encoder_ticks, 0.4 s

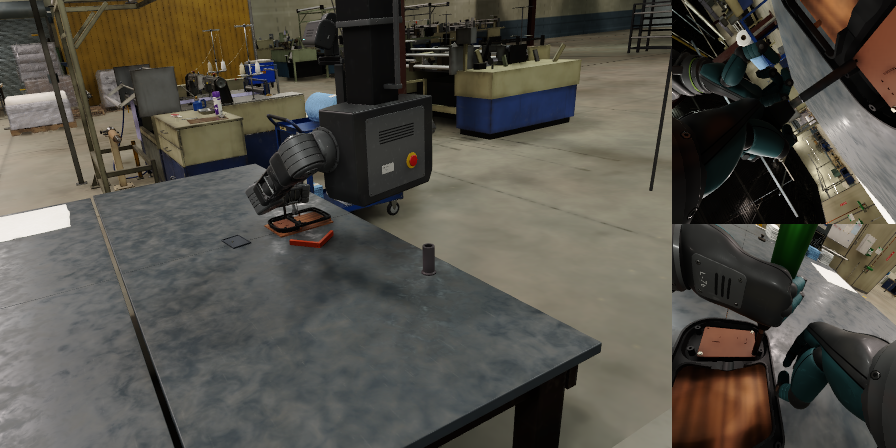R joints 59 26 -57 50 88 -59 -38, 681 -181 77, -13 11 -99, 66 75 0, 1, tips 18 35 106, 18 59 108, 7 43 74, -10 40 66. L joints 56 -2 -86 58 -37 -54 15, 712 -75 154, 87 49 -5, -48 87 3, 0, tips 35 -64 103, 20 -38 67, 5 -37 67, -9 -34 61. Torso joints 344. Base. Camera -1026 1068 772, 70 -61 -36, -68 -73 -8
2719,2347,1394,2617,3050,1373,1615,1,18,35,106,18,59,108,7,43,74,-10,40,66,2688,2029,1070,2706,1623,1430,2214,0,35,-64,103,20,-38,67,5,-37,67,-9,-34,61,344,0,0,2048

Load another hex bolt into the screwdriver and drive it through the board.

2718,2349,1394,2620,3050,1373,1616,1,18,35,106,18,59,108,7,43,75,-10,40,66,2682,2025,1067,2695,1614,1432,2226,0,34,-65,103,22,-47,56,6,-47,59,-10,-42,55,344,0,0,2048
